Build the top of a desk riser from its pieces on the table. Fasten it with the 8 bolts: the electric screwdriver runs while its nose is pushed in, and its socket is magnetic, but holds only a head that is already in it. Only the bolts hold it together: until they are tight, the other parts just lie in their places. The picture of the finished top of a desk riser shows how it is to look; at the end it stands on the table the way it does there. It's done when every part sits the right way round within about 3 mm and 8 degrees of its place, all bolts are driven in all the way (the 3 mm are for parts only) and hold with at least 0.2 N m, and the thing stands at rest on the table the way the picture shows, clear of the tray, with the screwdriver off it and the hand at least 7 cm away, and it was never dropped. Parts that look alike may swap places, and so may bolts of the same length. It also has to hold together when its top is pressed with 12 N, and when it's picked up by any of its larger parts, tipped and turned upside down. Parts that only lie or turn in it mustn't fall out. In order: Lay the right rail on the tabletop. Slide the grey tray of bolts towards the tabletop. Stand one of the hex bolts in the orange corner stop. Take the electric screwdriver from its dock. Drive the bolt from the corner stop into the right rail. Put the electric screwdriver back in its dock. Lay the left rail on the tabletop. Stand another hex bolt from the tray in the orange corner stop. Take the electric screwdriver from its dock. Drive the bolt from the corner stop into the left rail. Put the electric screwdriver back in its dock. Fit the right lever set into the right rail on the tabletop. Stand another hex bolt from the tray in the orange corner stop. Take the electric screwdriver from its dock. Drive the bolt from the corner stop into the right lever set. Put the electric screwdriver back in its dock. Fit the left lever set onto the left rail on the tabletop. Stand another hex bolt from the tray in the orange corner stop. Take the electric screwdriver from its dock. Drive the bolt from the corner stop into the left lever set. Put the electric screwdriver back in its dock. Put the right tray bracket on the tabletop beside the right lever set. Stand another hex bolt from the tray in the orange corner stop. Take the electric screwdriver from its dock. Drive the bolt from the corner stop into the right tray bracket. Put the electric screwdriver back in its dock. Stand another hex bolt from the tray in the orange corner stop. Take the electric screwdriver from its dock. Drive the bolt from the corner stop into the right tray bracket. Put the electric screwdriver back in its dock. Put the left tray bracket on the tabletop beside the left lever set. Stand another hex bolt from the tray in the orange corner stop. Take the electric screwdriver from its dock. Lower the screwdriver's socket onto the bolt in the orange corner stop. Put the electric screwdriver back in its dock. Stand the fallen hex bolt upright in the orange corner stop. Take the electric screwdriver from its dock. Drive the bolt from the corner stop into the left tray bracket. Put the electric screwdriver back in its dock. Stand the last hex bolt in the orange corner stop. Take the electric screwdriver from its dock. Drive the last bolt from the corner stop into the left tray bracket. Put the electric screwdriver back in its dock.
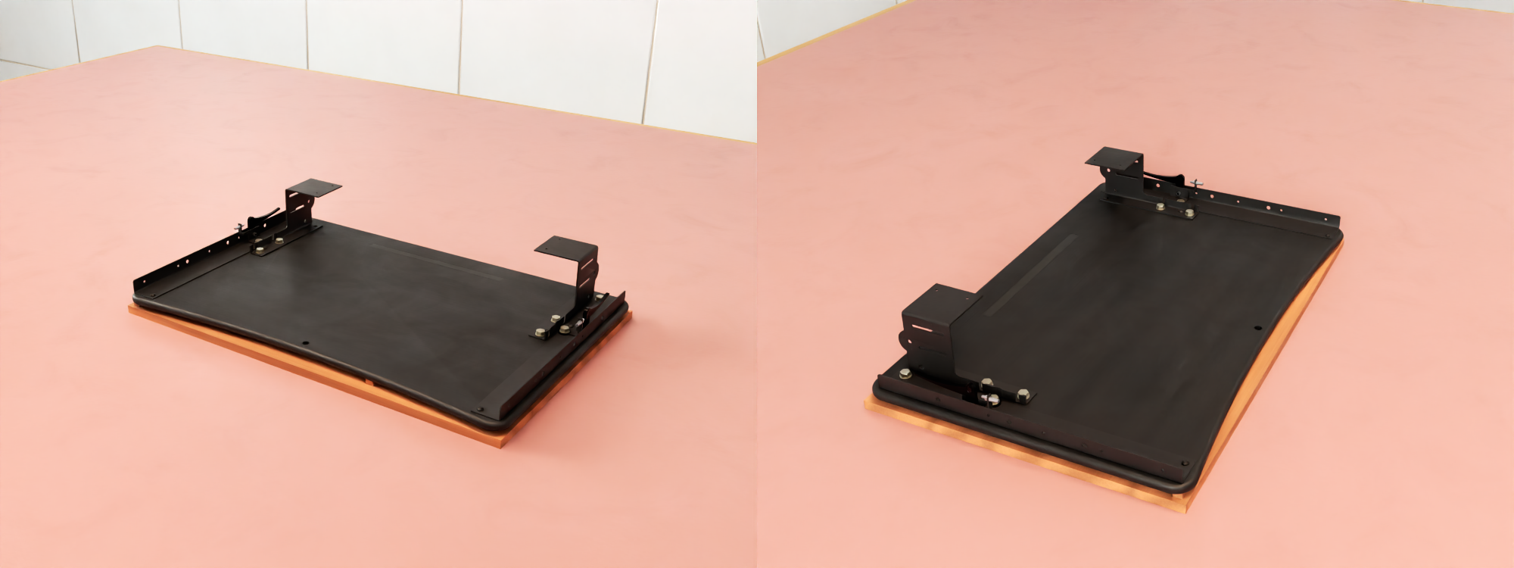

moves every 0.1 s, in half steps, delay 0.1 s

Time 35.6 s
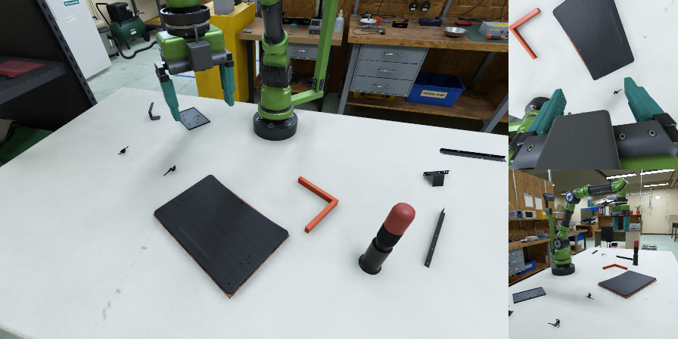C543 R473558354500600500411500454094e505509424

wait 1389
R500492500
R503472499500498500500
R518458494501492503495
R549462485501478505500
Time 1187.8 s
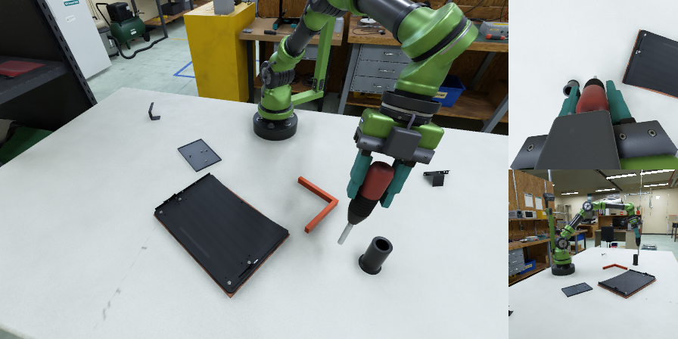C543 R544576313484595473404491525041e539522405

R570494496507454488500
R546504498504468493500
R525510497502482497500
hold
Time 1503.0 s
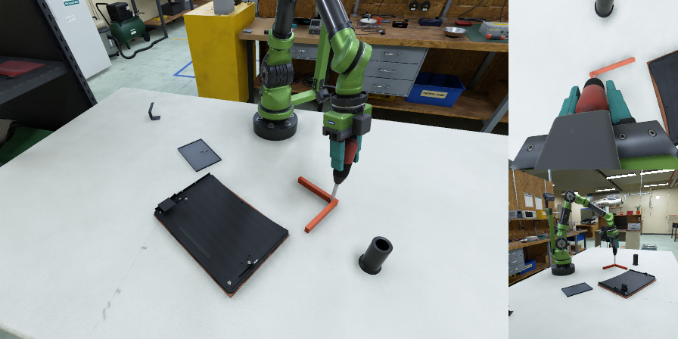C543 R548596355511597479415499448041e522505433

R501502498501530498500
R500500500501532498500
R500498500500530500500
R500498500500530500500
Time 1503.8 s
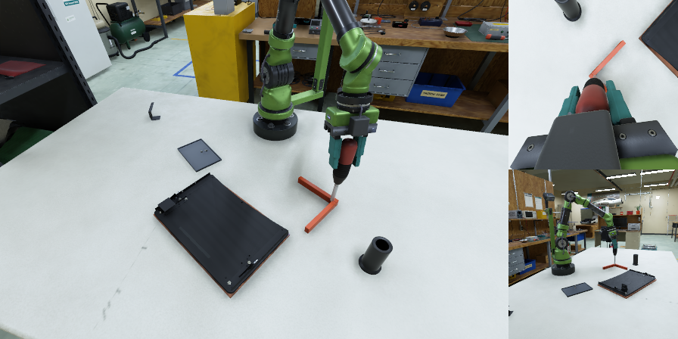C543 R548597355501597477400499492041e524505434

hold
hold
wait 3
R500496500
R500490500
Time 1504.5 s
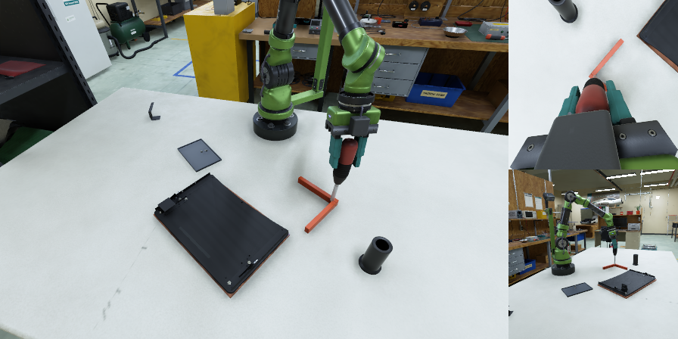C543 R548597355500597477400499494041e524506433

R500480500
R500472500
R500468500
R500468500
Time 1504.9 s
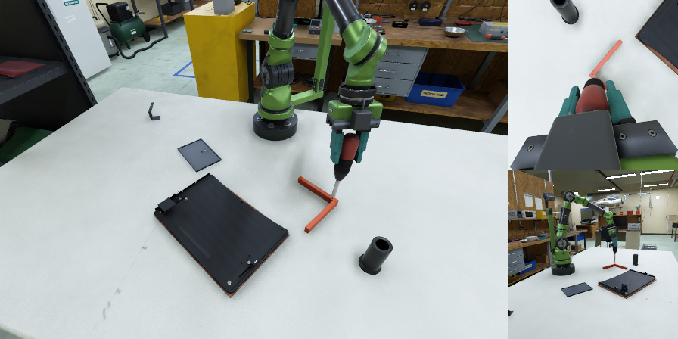C543 R548592355500597477400499494041e523505435

R500472500
R500478500
R500486500
hold
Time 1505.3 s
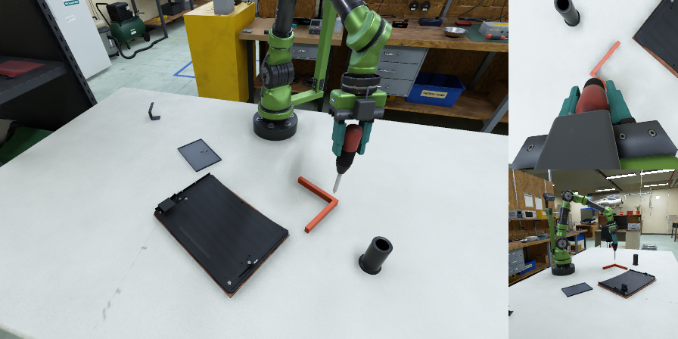C543 R548587355500597477400499494041e522505437

hold
hold
hold
hold
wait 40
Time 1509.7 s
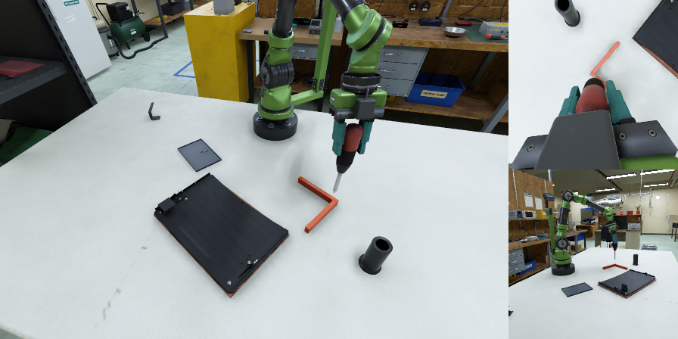C543 R548587355500597477400499494041e522505437

hold
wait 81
R491492499500502500500
R477480500500506500500
R452474499500510500500
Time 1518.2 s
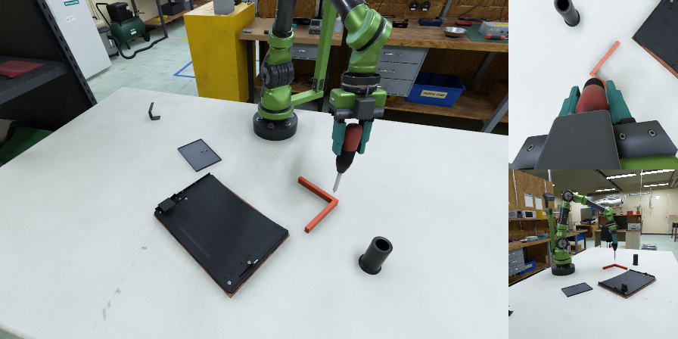C543 R547587355500597477400499495041e522505437

R425474496500512500500
R409476496500514500500
R404480496500516500500
R403482497499518502500
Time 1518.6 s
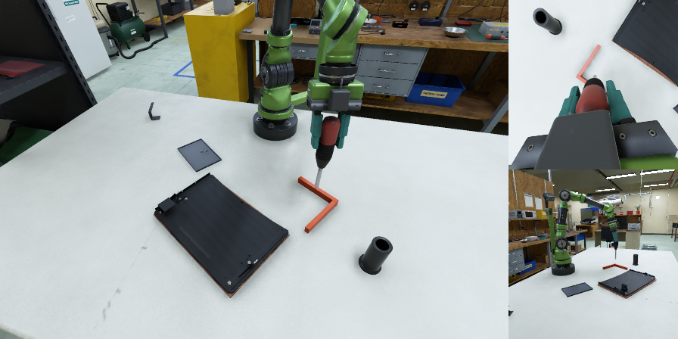C543 R532581354498597477400499504041e519504441

R403482497499518502500
R403484497502516501500
R403490497502516501500
R403494497499516502500
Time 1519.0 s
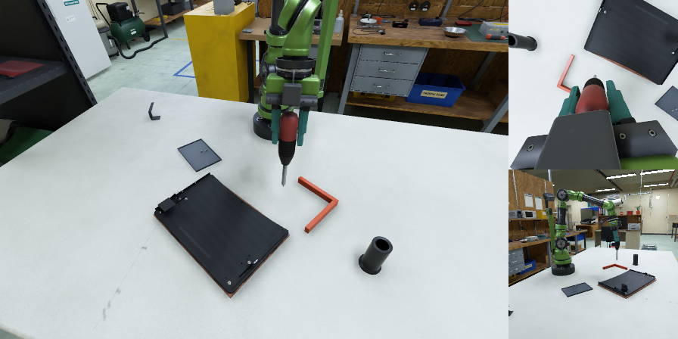C543 R511578353495597478401499517041e516504442

R404494500499516502500
R404494500500518500500
R402496499500518500500
R401500501501516503500
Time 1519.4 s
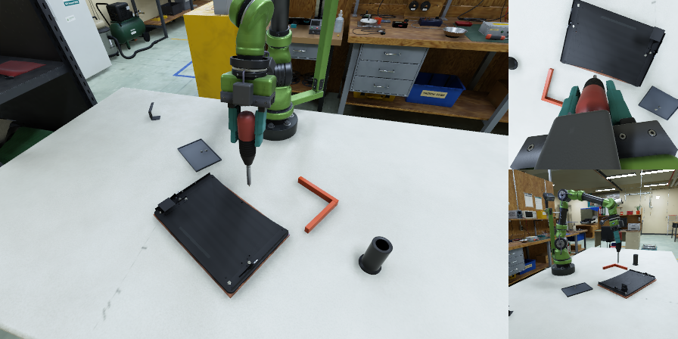C543 R489577353492597479404499529041e515504439

R402502504501516503500
R402506504499516502500
R401508505499516502500
R405510506499516502500
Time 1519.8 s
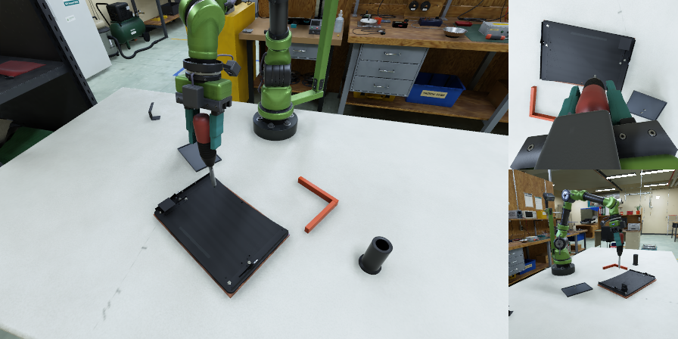C543 R468578353489597480409498541041e512506431

R409512503500516500500
R422520502502514501500
R443530501501510503500
R469534500
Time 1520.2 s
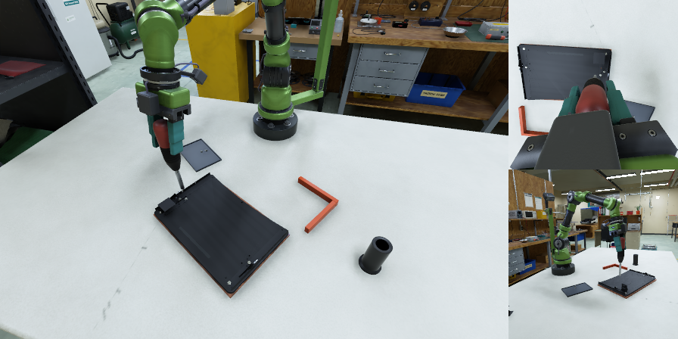C543 R448582354486597482414497551041e507510421

R488532500
R497520501
hold
hold
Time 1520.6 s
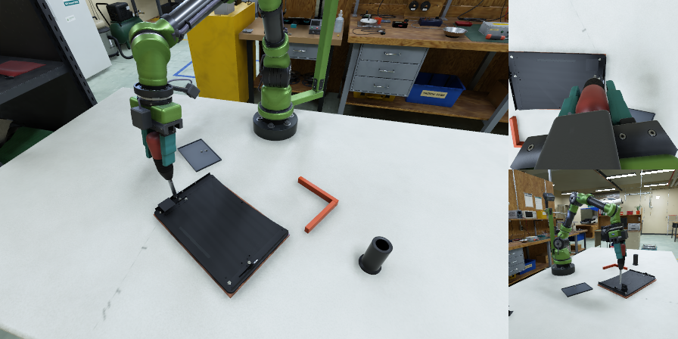C543 R443589354485597482415497553041e505511418

R503498499
hold
hold
hold
hold
